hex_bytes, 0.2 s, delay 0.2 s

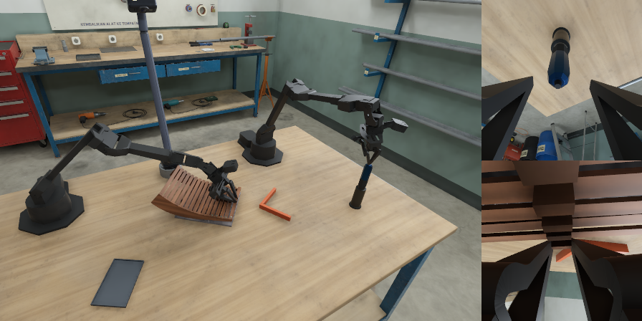R 5 699 806, 69 72 -13, 18 1 98, 17. L 490 521 850, 22 98 -4, 15 0 99, 56. Camera 751, 2 54 84, 100 -4 0

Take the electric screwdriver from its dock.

800800800800800800E5881A7E98C87FD818812282
